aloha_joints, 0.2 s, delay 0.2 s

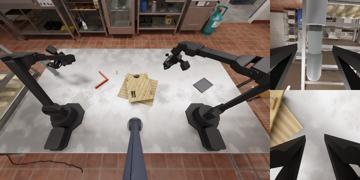R joints 34 5 101 2 65 -7, 397 -241 902, 13 11 -99, 64 -77 -1, 30. L joints -1 22 109 -83 83 -49, 453 677 908, 0 98 -17, -100 0 0, 56. Head 0 60. Camera -93 0 1412, 50 0 -87, 0 -100 0
[-0.015, 0.389, 1.907, -1.447, 1.446, -0.857, 0.85, 0.585, 0.082, 1.757, 0.026, 1.134, -0.118, 0.45, 0.001, 1.046]

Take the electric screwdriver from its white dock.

[-0.049, 0.393, 1.909, -1.479, 1.415, -0.845, 0.67, 0.585, 0.082, 1.757, 0.026, 1.134, -0.118, 0.45, 0.001, 1.046]
